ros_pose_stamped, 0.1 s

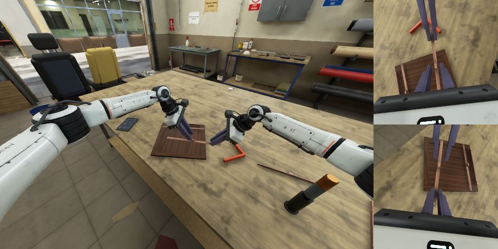R 614 -27 870, 15 54 -83, 99 -5 14, 11. L 617 94 893, 10 -45 -89, -99 4 -13, 26. Base. Camera 154 17 1336, 77 15 -62, 20 -98 0
right_pose: {position: {x: 0.6144, y: -0.0273, z: 0.8701}, orientation: {x: -0.678, y: -0.675, z: -0.251, w: 0.145}}
right_gripper: {position: 0.0110}
left_pose: {position: {x: 0.6168, y: 0.0938, z: 0.8926}, orientation: {x: 0.661, y: -0.711, z: 0.207, w: 0.121}}
left_gripper: {position: 0.0262}
base: {forward: 0.0000, left: 0.0000, turn_left: 0.000}

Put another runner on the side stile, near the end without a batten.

right_pose: {position: {x: 0.6146, y: -0.0270, z: 0.8700}, orientation: {x: -0.678, y: -0.675, z: -0.252, w: 0.145}}
right_gripper: {position: 0.0002}
left_pose: {position: {x: 0.6181, y: 0.0869, z: 0.8806}, orientation: {x: 0.660, y: -0.713, z: 0.208, w: 0.116}}
left_gripper: {position: 0.0252}
base: {forward: 0.0000, left: 0.0001, turn_left: 0.000}
